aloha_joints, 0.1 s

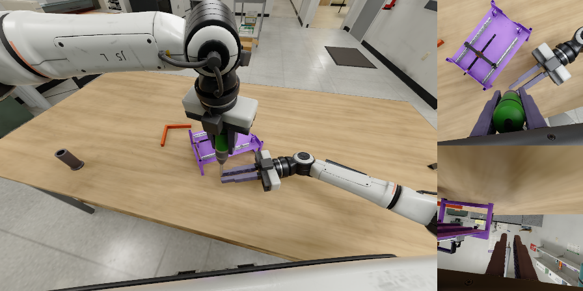R joints 33 52 -64 94 147 -48 75, 396 -48 80, 0 98 -18, -100 0 0, 14. L joints 104 11 -88 103 -87 86 -116, 406 -43 230, 18 -9 -98, -48 -88 0, 36. Torso joints 335. Base. Head -5 50. Camera 147 -7 540, 64 -6 -76, -9 -100 0
[1.808, 0.196, -1.543, 1.796, -1.516, 1.501, -2.029, 0.28, 0.580, 0.899, -1.120, 1.649, 2.560, -0.842, 1.315, 0.11, 0.335, 0.000, 0.000, 0.000, -0.088, 0.867]

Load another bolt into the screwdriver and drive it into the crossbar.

[1.811, 0.196, -1.541, 1.798, -1.515, 1.503, -2.028, 0.00, 0.580, 0.900, -1.119, 1.649, 2.561, -0.842, 1.314, 0.12, 0.335, 0.000, 0.000, 0.000, -0.087, 0.867]
